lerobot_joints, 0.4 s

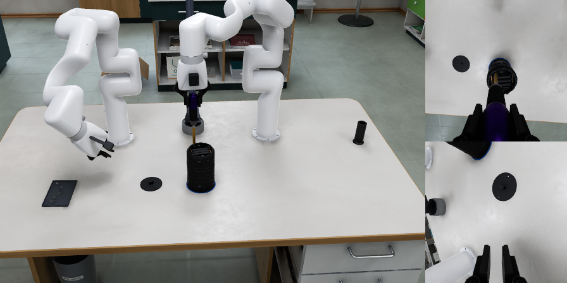R joints 7 2 -21 126 22 83 -76, 398 -325 173, -37 46 -81, 68 -45 -57, 15. L joints 4 -6 41 100 4 84 49, 370 -3 358, 0 1 -100, -9 100 1, 35. Camera 1772 -23 1119, -83 5 -56, 6 100 0
{"right_j1.pos": 6.6, "right_j2.pos": 1.6, "right_j3.pos": -20.5, "right_j4.pos": 126.2, "right_j5.pos": 21.8, "right_j6.pos": 83.2, "right_j7.pos": -75.8, "right_grip.pos": 17, "left_j1.pos": 3.8, "left_j2.pos": -5.6, "left_j3.pos": 40.8, "left_j4.pos": 100.2, "left_j5.pos": 3.6, "left_j6.pos": 84.3, "left_j7.pos": 49.2, "left_grip.pos": 39}

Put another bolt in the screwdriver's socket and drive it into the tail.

{"right_j1.pos": 4.5, "right_j2.pos": 1.6, "right_j3.pos": -22.8, "right_j4.pos": 131.1, "right_j5.pos": 12.5, "right_j6.pos": 72.2, "right_j7.pos": -51.6, "right_grip.pos": 17, "left_j1.pos": 3.9, "left_j2.pos": -5.6, "left_j3.pos": 40.8, "left_j4.pos": 100.5, "left_j5.pos": 3.6, "left_j6.pos": 84.0, "left_j7.pos": 49.3, "left_grip.pos": 0}
